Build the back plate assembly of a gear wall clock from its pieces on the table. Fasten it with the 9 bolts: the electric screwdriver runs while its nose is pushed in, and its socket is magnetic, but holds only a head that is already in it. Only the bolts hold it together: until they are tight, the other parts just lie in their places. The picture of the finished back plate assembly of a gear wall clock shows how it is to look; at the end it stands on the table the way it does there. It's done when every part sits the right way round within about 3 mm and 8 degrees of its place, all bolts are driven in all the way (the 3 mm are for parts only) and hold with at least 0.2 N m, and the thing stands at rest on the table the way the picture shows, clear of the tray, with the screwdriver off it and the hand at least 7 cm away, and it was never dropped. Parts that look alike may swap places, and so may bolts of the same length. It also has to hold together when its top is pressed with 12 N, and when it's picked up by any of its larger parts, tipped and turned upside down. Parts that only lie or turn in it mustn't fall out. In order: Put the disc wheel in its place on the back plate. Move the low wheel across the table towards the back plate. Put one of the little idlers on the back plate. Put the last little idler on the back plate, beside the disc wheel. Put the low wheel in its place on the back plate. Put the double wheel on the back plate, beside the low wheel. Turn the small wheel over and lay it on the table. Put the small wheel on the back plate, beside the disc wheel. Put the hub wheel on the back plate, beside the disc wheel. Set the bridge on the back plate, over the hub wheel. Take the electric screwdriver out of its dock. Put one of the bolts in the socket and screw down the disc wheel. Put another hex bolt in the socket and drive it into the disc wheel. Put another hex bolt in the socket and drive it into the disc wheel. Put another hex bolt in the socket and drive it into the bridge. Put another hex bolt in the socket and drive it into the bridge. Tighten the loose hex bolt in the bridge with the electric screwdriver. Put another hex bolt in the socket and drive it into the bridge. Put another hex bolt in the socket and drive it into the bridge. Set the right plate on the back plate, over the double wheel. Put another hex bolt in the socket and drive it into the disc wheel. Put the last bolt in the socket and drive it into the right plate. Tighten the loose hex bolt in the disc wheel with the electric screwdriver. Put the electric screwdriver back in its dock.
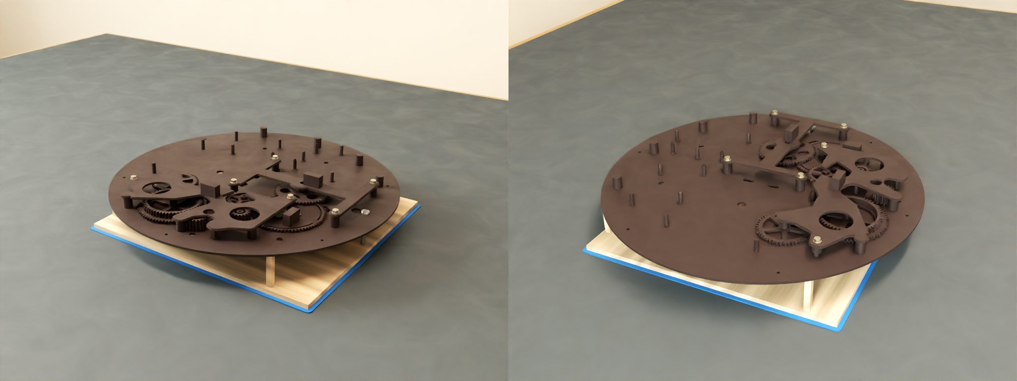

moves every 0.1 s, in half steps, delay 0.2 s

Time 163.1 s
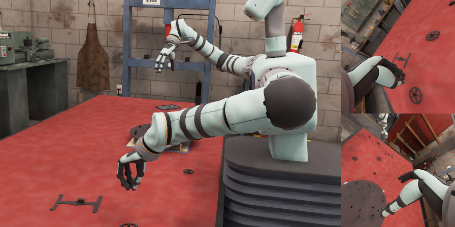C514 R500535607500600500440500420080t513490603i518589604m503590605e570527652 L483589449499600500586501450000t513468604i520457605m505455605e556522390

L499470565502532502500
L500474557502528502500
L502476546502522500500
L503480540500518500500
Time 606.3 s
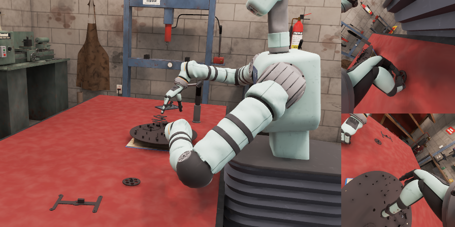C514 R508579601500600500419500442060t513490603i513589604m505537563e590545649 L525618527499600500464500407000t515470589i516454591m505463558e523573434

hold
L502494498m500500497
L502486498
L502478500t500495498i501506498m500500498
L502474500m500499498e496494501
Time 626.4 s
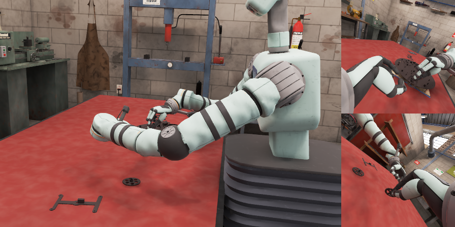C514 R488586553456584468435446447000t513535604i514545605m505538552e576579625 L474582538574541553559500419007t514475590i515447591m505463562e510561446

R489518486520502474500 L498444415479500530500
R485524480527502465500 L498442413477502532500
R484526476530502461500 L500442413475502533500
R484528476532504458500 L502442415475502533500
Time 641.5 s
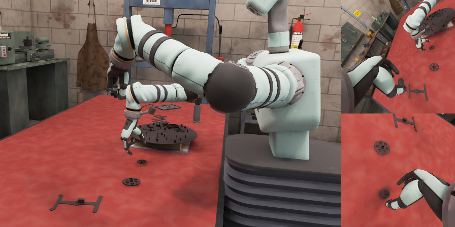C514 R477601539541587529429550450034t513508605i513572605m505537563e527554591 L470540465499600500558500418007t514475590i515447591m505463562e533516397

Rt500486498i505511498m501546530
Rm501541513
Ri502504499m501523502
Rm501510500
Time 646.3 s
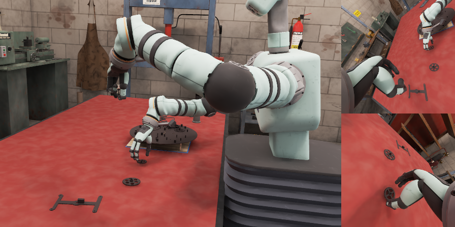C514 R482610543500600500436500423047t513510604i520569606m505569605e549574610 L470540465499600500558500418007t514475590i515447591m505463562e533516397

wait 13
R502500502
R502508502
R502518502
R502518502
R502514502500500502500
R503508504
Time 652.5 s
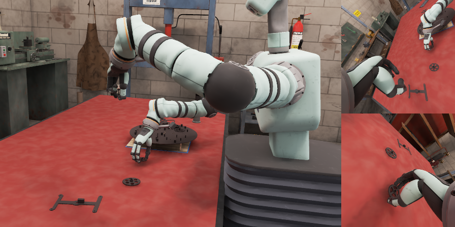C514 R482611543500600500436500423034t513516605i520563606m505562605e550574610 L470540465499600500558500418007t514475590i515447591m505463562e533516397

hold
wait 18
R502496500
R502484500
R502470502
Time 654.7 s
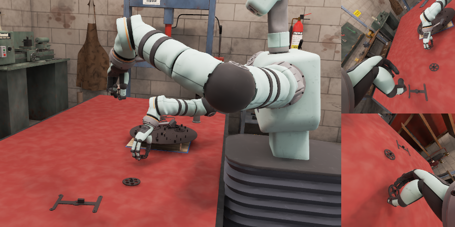C514 R482610543500600500436500423034t513516605i520563606m505562605e549574611 L470540465499600500558500418007t514475590i515447591m505463562e533516397

R503454504
R504440510500498500500t500502500
R505442532
R508454560e513478540
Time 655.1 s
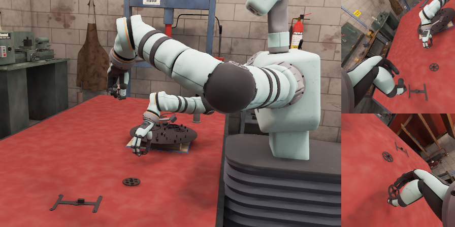C514 R482603543500600500437500423034t513516605i520563606m505562605e547570613 L470540465499600500558500418007t514475590i515447591m505463562e533516397

R515470581m500499500
R520486594
R521494600
R519496602500498498500
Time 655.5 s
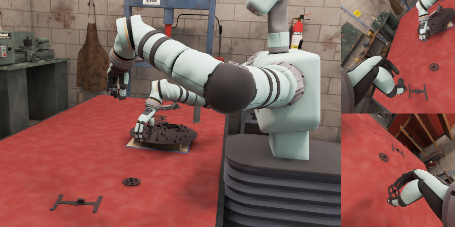C514 R484594557500600500437500422034t513516605i520563606m505562606e553565625 L470540465499600500558500418007t514475590i515447591m505463562e533516397

R517500601e550486542
R516504599
R516502599
R518496598500500498500
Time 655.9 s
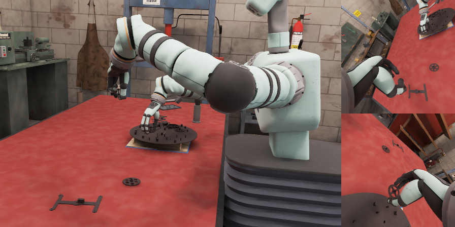C514 R488594580500600500438500422034t513516605i520563606m505563606e565562635 L470540465499600500558500418007t514475590i515447591m505463562e533516397

R517496601
R517496601t500501500e534486519
R517494590
R517494580500498500500
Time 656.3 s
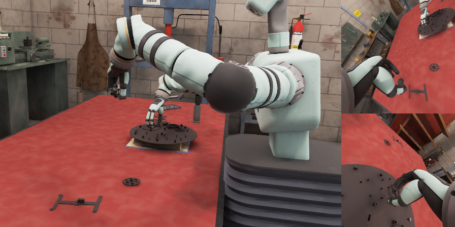C514 R491594602501600499438500422034t513516605i520563606m505562606e575557641 L470540466499600500558500418007t514475590i515447591m505463562e533516397

R518498570t500502499
R516506560
R512514547
R508518535t500503500
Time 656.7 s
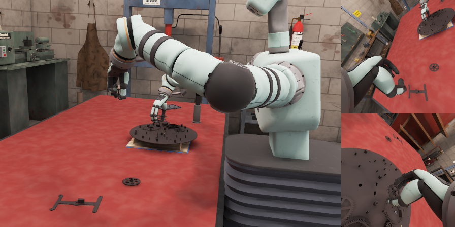C514 R495594619501600499439499421034t513516605i520563606m505562606e580555644 L470540466499600500558500418007t514475590i515447591m505463562e533516397

R503518520
R501516506
R502508500
hold
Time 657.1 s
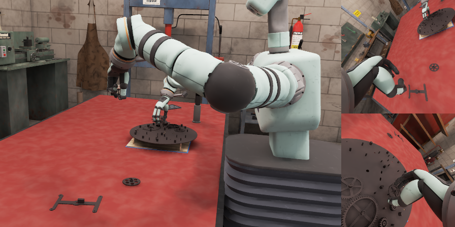C514 R496599626501600499439500421034t513516605i520563606m505562606e580556643 L470540466499600499558500418007t514475590i515447591m505463562e532516397

hold
Rt500502500
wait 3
Rt500501500
hold
hold
Rt500502499
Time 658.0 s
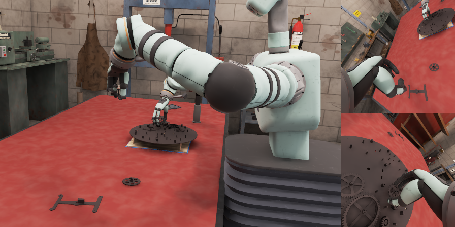C514 R496600626501600499439500421034t513516605i520563606m505562606e580556643 L470540466499600499558500418007t514475590i515447591m505463562e532516397

hold
hold
hold
Rt501503500
hold
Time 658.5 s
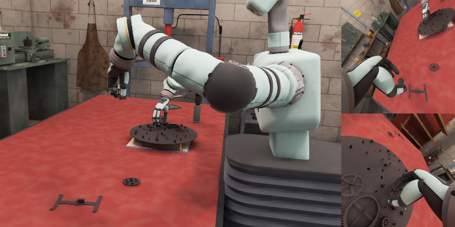C514 R496600626501600499439500421034t513516604i520563606m505562606e580556643 L470540466499600499558500418007t514475590i515447591m505463562e532516397

hold
hold
Rt500502500
hold
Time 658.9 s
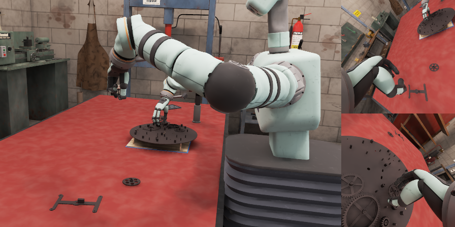C514 R496600626501600499439500421034t513516605i520563606m505562606e580556643 L470540466499600499558500418007t514475590i515447591m505463562e532516397

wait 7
Rt499503499
hold
hold
Rt500502500
hold
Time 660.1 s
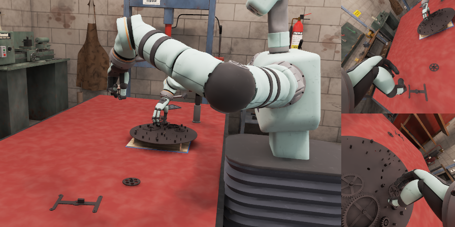C514 R496600626501600499439500421034t512516604i520563606m505562606e580556643 L470540466499600499558500418007t514475590i515447591m505463562e532516397

hold
hold
hold
hold
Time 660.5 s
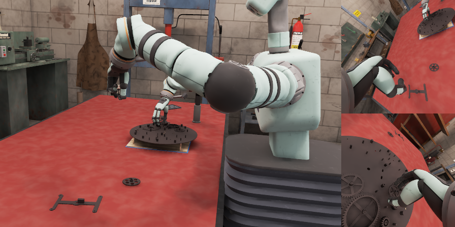C514 R496600626501600499439500421034t512516604i520563606m505562606e580556643 L470540466499600499558500418007t514475590i515447591m505463562e532516397

Rt501503500
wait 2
Rm500498499
R502500498502500500500
R502502498t500502499
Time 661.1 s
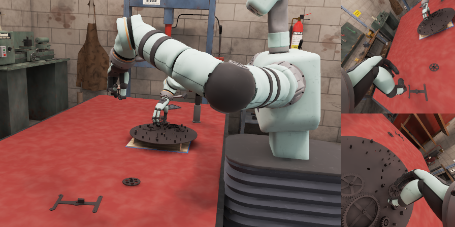C514 R496600626501600499439500421034t513516605i520563606m505562606e580556643 L470540466499600499558500418007t514475590i515447591m505463562e532516397

R502502498502500500500m500499500
R502502498
R502500498
hold
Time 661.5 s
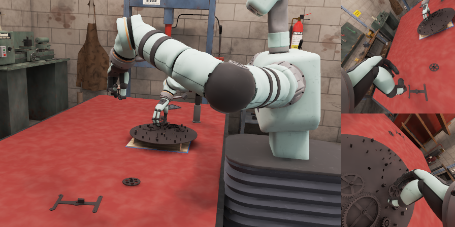C514 R496601625502600501439501421034t513516604i520563606m505562605e580557643 L470540466499600499558500418007t514475590i515447591m505463562e532516397

hold
hold
hold
Rt500502500
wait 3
R502498502
hold
hold
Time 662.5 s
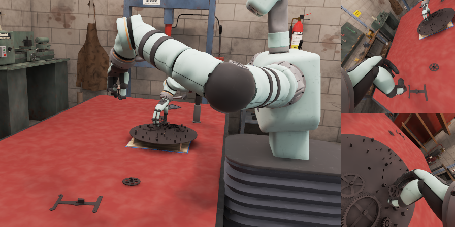C514 R496601625501600501439501421034t513516604i520563606m505562605e580557643 L470540466499600499558500418007t514475590i515447591m505463562e532516397

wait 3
Ri500498499
hold
hold
R502498498i500499500
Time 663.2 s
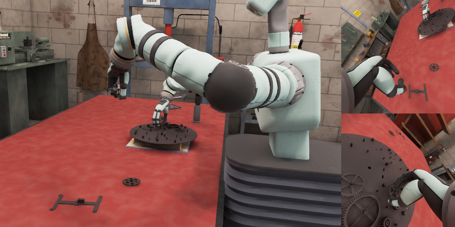C514 R496601626502600501439501421034t513516604i520562605m505562605e580557643 L470540466499600499558500418007t514475590i515447591m505463562e532516397

R500502498
R500504498
R502502498
R502500500
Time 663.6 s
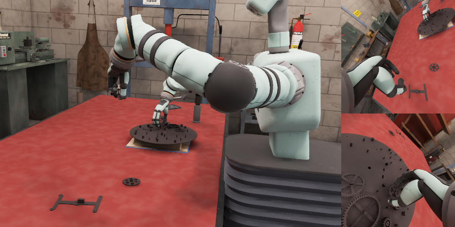C514 R496602625501600500439501421034t513516604i520563605m505562605e580557643 L470540466499600499558500418007t514475590i515447591m505463562e532516397

hold
hold
hold
hold
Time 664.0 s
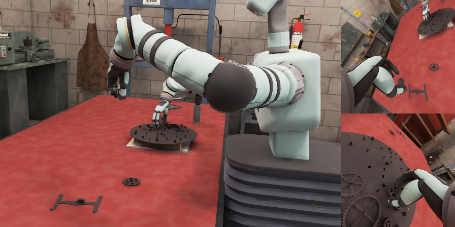C514 R496603625501600500439501421034t513516604i520563605m505562605e580557643 L470540466499600499558500418007t514475590i515447591m505463562e532516397

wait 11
Rt500503500
hold
hold
hold
hold
hold
hold
hold
hold
hold
hold
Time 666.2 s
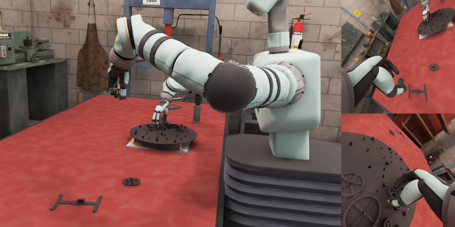C514 R496602625501600501439501421034t513516605i520563605m505562605e580557643 L470540466499600499558500418007t514475590i515447591m505463562e532516397

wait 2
R502498500
R502502500
R502504500
R502502500
R502502498
R502502498
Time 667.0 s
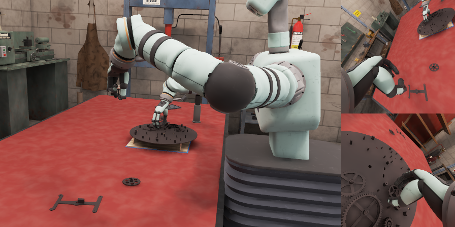C514 R496603625501600500439501421034t513516605i520563605m505562605e580558642 L470540466499600499558500418007t514475590i515447591m505463562e532516397

R502500500t501503500
hold
hold
hold
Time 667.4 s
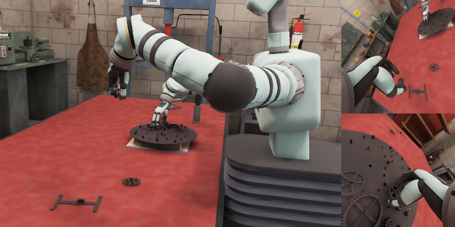C514 R496604625501600500439501421034t513516605i520563605m505562605e580558642 L470540466499600499558500418007t514475590i515447591m505463562e532516397

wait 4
Rt500502500
Rt500501500
Rt500499500i500501500m500501500
hold
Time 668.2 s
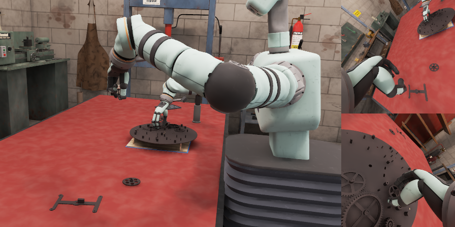C514 R496604625501600500439501421034t513516605i520563605m505562605e580558642 L470540466499600499558500418007t514475590i515447591m505463562e532516397

Rt500498500i500502500m500502500
Ri500502500m500503500
hold
R502498500
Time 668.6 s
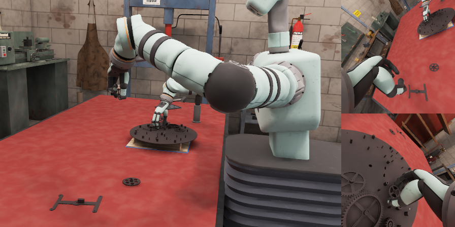C514 R496604625501600500439501421037t513514605i520564605m505563605e580558642 L470540466499600499558500418007t514475590i515447591m505463562e532516397

hold
R502496500m500502501
R502492500
R502486500
R504480497
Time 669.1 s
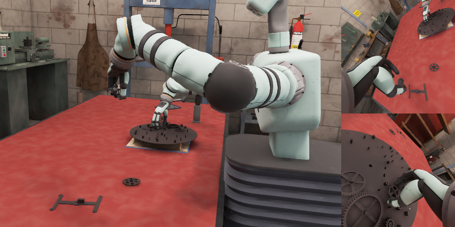C514 R496604625501600501439501421039t513513605i520565605m505566606e580558642 L470540466499600499558500418007t514475590i515447591m505463562e532516397

R504476499m500499500
R502474502m500499499
R502480500
R502490500
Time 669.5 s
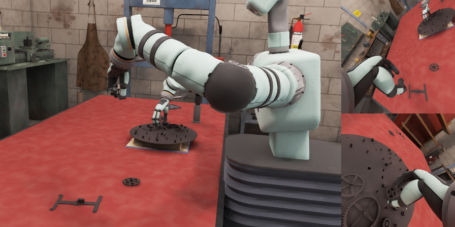C514 R496599625501600501439501421039t513513605i520565605m505565606e580556644 L470540466499600499558500418007t514475590i515447591m505463562e532516397

hold
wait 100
Rt500498500i499503501m500497499
Rt500491501i498511502m499486492
Rt500483500i496518500m499474476
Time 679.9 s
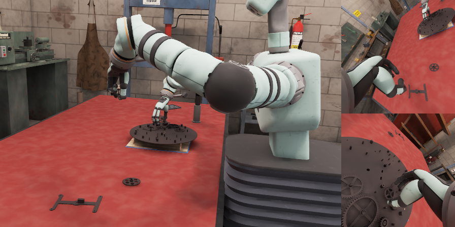C514 R496599625501600501439501421039t513513605i520566606m505565605e580555644 L470540466499600499558500418007t514475590i515447591m505463562e532516397

Rt500480498i495519497m500477467
Rt500484498i495513497m501487468
Rm501496484
Rm500499492
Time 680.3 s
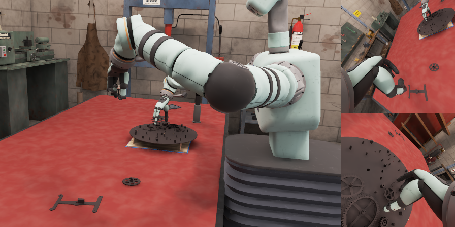C514 R496599625501600501439501421056t513493604i515587605m505538571e580555644 L470540466499600499558500418007t514475590i515447591m505463562e532516397

Ri499500500m500500496
Rm500500497
hold
hold
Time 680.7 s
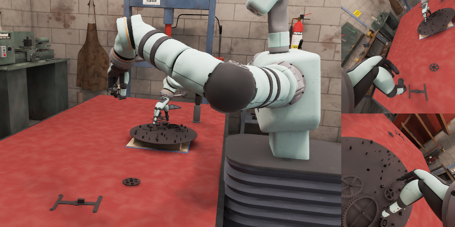C514 R496599625501600501439501421061t513489603i513589604m505537563e580555644 L470540466499600499558500418007t514475590i515447591m505463562e532516397

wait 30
L501498496
L499504480
L497512460
L495522444
R501494496t500507501i500497501 L493530432
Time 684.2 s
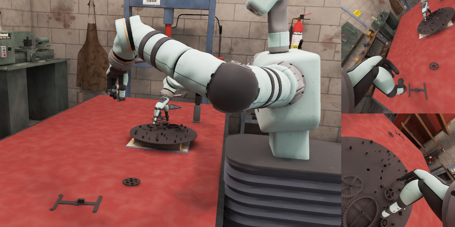C514 R496599626501600500439501421061t513489603i513589604m505537563e580555644 L470542461499600500558500418007t514475590i515447591m505463562e535516395

R498482486t500510499i500492501 L489538423
R496474474t500513494i500489497 L484540417e528498487
R496480452t500513488i500488491 L485536421
R495490432500502500500t500511488i500488487e485512494 L490532429
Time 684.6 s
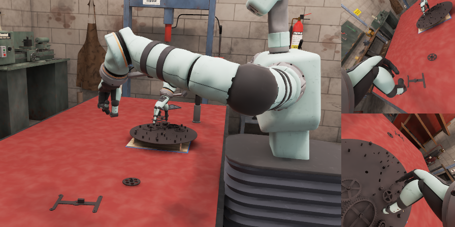C514 R495596623501600501439501421046t513500602i513580605m505537563e580554644 L467550445500600500558500418007t514475590i515447591m505463562e542516391

R492498416t500511492i500490490 L494530438
R489498409500502500500t501511496i501490495 L493526446
R487494407t501510499i501491499 L494520454
R488494405498502502500t501510500i501489500 L498516464
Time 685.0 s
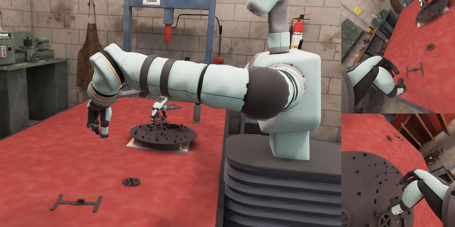C514 R493595605502600501437502422024t513514591i513566592m505537563e575557642 L464557431500600500558500418007t514475590i515447591m505463562e545517390

R488494405498504502500t500501500i500498499 L501506480
R487496407t500505497i501493496m500500498e454524465 L503500493
R484496405498502500500t501513494i502487493m500500497
R486496401t502519492i503482491
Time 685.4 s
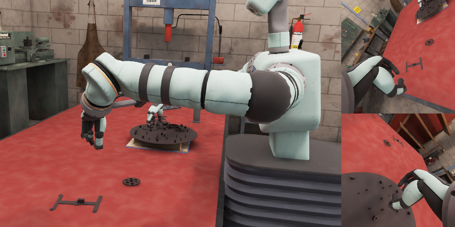C514 R490595584501600501436502423013t514521590i514558591m505537562e566561636 L464560425500600500558500418007t514475590i515447591m505463562e546518389

R490496400500502502500t502516493i503486493m500500497
R492496404500502502500t502509497i501492499m500500497
R493496408498502502500t499490505i498509506m500500503e454522445
R491496408498504502500t500490505i498510506
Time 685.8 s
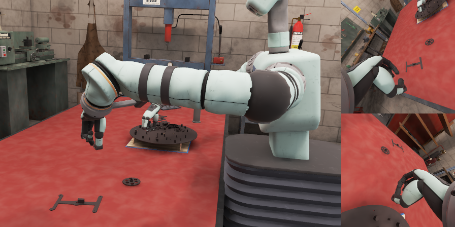C514 R487595562501600501435502424000t515535586i517545586m505537558e555564626 L464560425500600499558500418007t514475590i515447591m505463562e546518389

R488496405
R486494403
R489496407498502500500i499501500
R491498408
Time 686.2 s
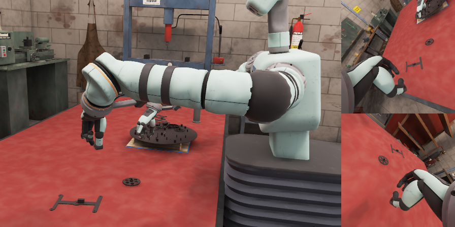C514 R483594540501600501433501426007t515526590i515554592m505537562e544567612 L464560425500600499558500418007t514475590i515447591m505463562e546518389

R491496406500502502500
R491496406500504502500e468504418
R491498408
R492504414498502502500
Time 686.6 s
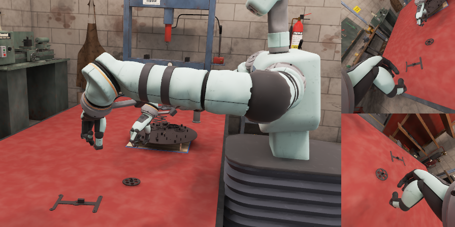C514 R481594519501600501432502427008t515525591i515554592m505537562e535567596 L464560425500600499558500418007t514475590i515447591m505463562e546518389

R494518428498502502500
R495532446
R497542470498502502500
R499548492
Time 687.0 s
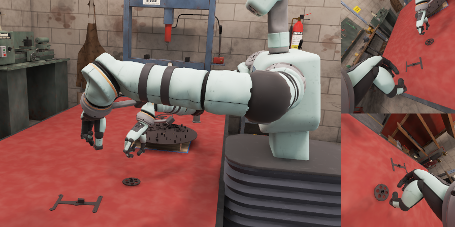C514 R479599502500600501431501428008t515525591i515554592m505537562e532567581 L464560425500600499558500418007t514475590i515447591m505463562e546518389

R502548502
R501540504
R498530502
R498522502
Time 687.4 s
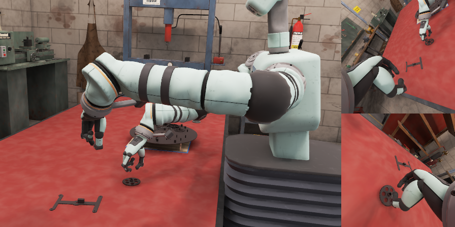C514 R478609501500600501430500428008t515525591i515554592m505537562e535571579 L464560426500600499558500418007t514475590i515447591m505463562e546518389

R500510502
hold
hold
hold
